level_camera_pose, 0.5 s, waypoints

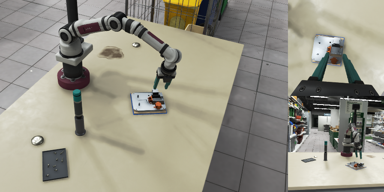R 146 939 1200, -11 94 32, 98 5 17, 45. Camera 1820, 4 64 77, 100 -7 0
R536735550489594532598505517045

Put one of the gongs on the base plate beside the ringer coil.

R532734601479596518596516525063
